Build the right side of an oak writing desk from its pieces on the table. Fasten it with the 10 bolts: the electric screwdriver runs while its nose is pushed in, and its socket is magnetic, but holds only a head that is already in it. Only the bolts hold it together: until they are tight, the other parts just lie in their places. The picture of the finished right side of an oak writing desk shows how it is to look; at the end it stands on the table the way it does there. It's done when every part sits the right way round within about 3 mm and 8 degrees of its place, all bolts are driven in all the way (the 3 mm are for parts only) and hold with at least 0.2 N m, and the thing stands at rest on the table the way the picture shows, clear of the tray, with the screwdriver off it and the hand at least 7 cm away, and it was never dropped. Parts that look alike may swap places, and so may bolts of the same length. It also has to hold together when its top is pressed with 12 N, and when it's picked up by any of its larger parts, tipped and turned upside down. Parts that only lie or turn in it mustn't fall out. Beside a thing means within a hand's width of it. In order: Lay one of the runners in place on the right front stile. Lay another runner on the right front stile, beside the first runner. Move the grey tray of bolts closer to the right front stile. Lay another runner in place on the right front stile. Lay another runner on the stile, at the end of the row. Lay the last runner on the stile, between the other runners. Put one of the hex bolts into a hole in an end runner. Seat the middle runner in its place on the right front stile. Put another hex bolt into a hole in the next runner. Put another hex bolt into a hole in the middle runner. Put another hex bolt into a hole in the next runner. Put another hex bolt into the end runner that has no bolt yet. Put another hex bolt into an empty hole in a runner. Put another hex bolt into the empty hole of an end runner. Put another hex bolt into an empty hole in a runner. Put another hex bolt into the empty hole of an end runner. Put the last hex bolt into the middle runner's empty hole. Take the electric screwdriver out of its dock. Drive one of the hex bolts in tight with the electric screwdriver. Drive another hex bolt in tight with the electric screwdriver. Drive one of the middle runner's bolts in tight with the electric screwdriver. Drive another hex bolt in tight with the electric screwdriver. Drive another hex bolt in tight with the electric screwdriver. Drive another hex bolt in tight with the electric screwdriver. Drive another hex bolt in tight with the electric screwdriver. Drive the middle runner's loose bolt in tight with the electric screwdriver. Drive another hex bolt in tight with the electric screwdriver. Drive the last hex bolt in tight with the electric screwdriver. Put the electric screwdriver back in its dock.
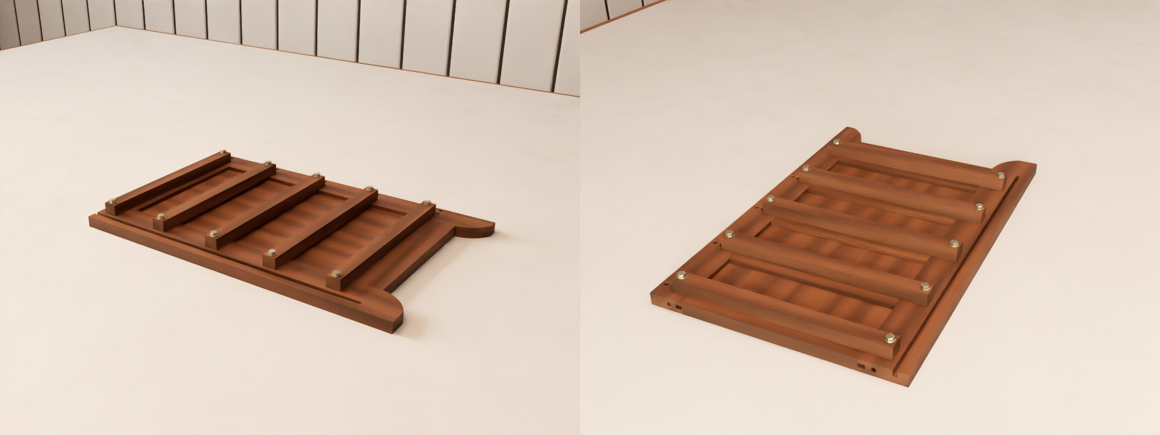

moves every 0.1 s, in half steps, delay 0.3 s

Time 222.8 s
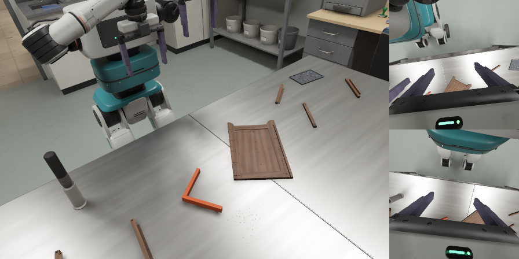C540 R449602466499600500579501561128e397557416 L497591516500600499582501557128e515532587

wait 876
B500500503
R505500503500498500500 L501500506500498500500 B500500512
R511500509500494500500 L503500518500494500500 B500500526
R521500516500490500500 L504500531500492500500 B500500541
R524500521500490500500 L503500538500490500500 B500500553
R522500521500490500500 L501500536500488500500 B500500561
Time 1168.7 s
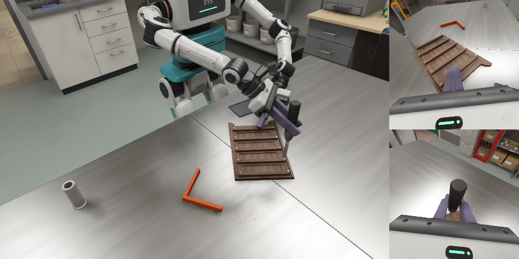C540 R569634405571564469462498408031e463573466 L550668450452557434420502560000e594615568

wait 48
R503502499
hold
R503504499
R502504501
R502506501
R500506500
R498506499
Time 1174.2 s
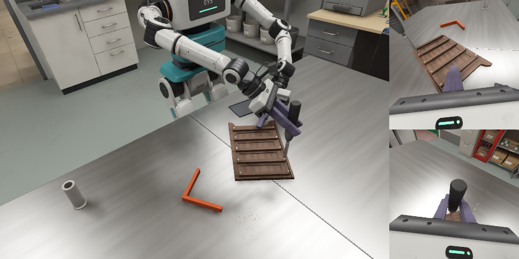C540 R569634405571564469462498408031e463573466 L550668450452557434420502560000e594615568

R499504497
hold
hold
hold
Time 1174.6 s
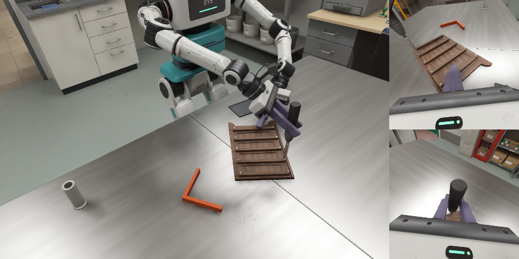C540 R570635406571564469462498408031e463574466 L550668450452557434420502560000e594615568

hold
hold
hold
hold
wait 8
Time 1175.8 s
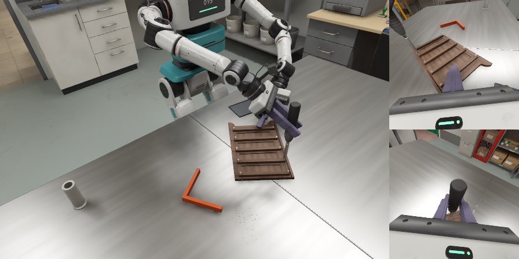C540 R569635406571564469462498408031e463574466 L550668450452557434420502559000e594615568

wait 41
R500506500
R500508500
R500510500
R499512502
R499512502
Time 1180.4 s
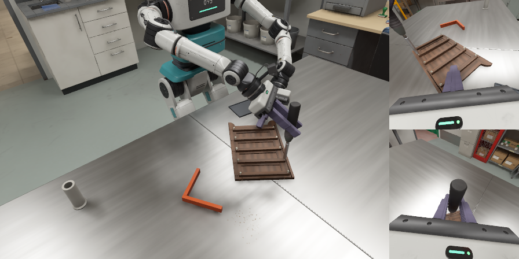C540 R569635406571563469462498408031e463574466 L550668450452557434420502559000e594615568

R499512502
R499514502
R498516503
R498518503
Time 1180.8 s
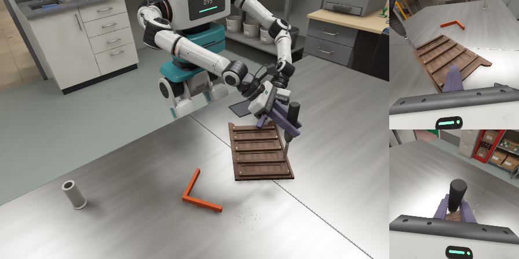C540 R569636406571563469462498408031e463574466 L550668450452558434420502559000e594615568

R501520503
R501520503
hold
R500520504
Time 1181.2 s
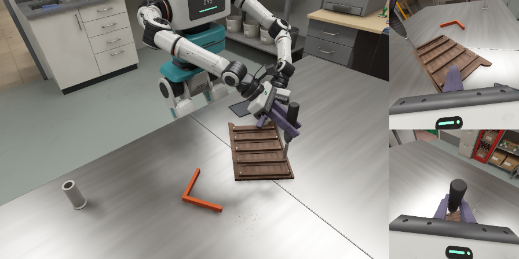C540 R569636406571563468461497408031e462574466 L550668450452558434420502559000e594615568

hold
hold
R498520503
hold
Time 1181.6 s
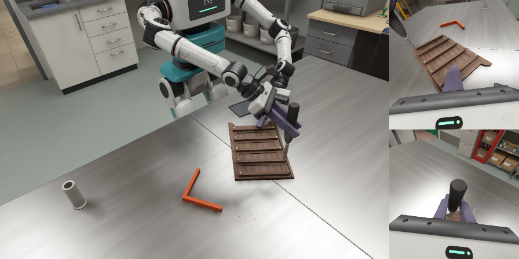C540 R569636406571562468461497408031e463574466 L550668450452558434420502559000e594615568

hold
R499520506
hold
hold
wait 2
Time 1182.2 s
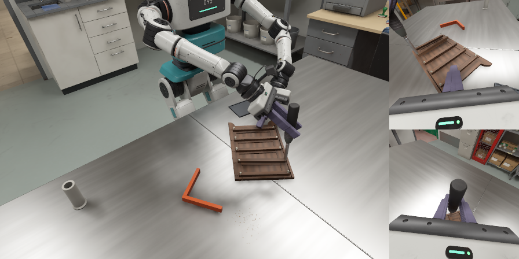C540 R569637406572562468461497408031e463574466 L550668450452558434420502560000e594615568

hold
R499522506
hold
hold
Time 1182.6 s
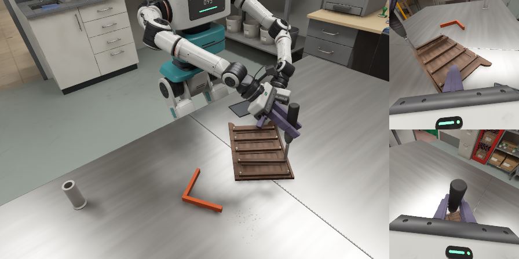C540 R569637406572562468461497408031e463574466 L550668450452558434420502560000e594615568

hold
hold
hold
R499524506
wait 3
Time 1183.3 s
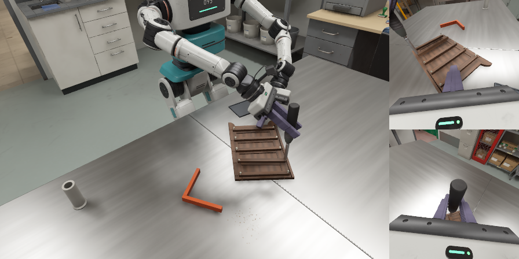C540 R569637406572562468461497408031e463575466 L550668450452558434420502559000e594615568

hold
hold
R499526506
hold
hold
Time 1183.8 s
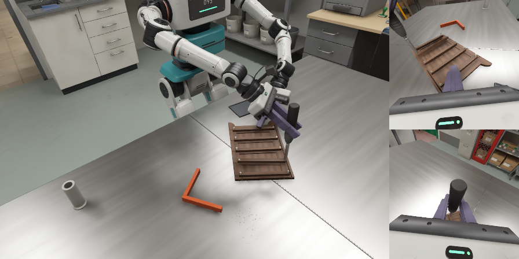C540 R569637406572562468461497408031e463575466 L550668450452558434420502559000e594615568

hold
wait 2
R499526506
hold
R497526508
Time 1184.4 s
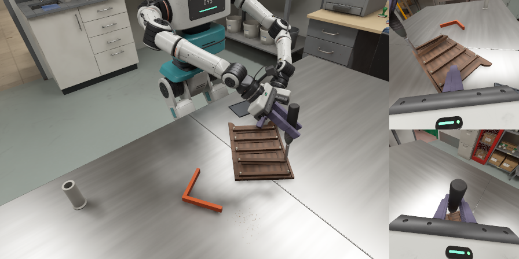C540 R569637405572562467461496408031e463575466 L550668450452558434420502560000e594615568

hold
hold
hold
R497528508
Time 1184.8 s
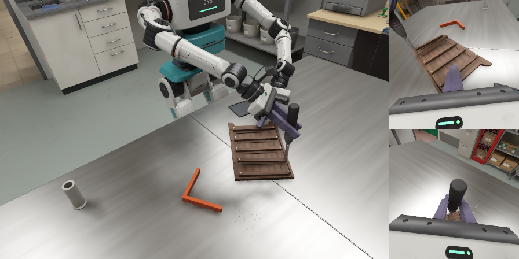C540 R569637405572561467461496408031e463575466 L550668450452558434420502560000e594615568

hold
hold
hold
R499528509
hold
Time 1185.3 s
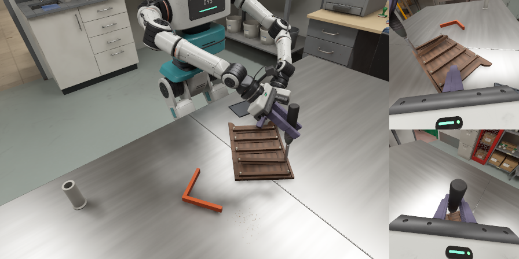C540 R569637405572561467461496408031e463575466 L550668450452558434420502560000e594615568

hold
hold
hold
hold
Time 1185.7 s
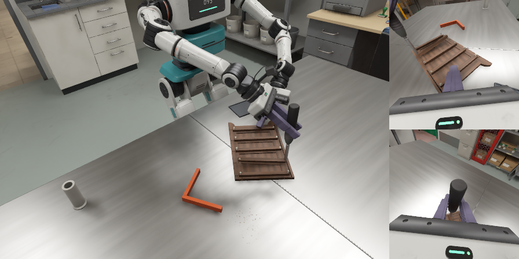C540 R569637405572561467461496408031e463575466 L550668450452558434420502559000e594615568

hold
hold
hold
R497528508
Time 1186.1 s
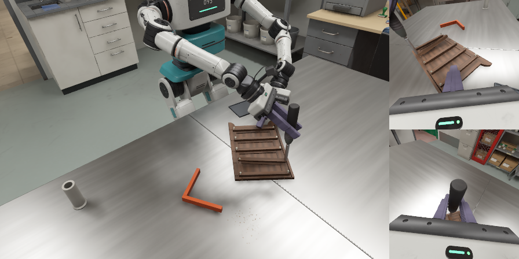C540 R569637405572561467461496408031e463575466 L550668450452558434420502560000e594615568

hold
hold
R498526511509500505500
hold
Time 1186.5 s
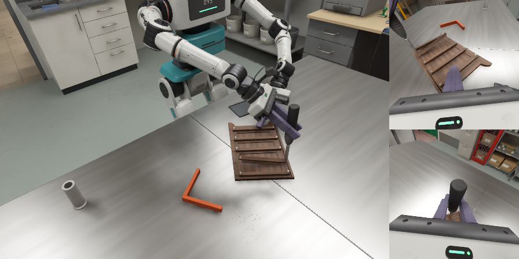C540 R570637405572561467461496408031e463575466 L550668450452558434420502560000e594615568

hold
hold
hold
hold
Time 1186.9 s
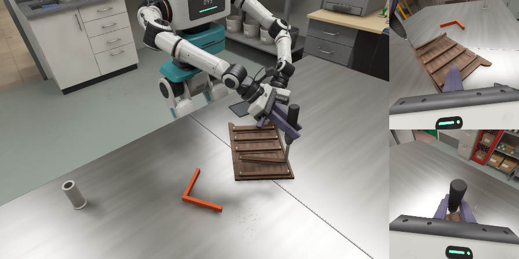C540 R570637405572561467461495408031e463575466 L550668450452558434420502560000e594615568

hold
hold
hold
hold
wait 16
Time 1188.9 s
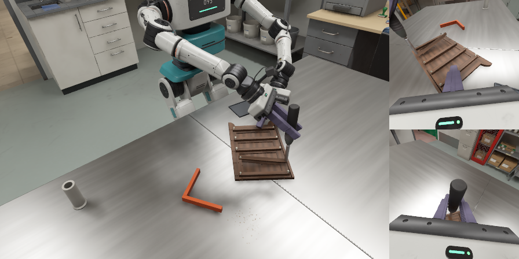C540 R570637405572561467461495408031e463575466 L550668450452558434420502560000e594615568

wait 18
R498524511
R498514511
R499502509
R497498508
R500500507
hold
hold
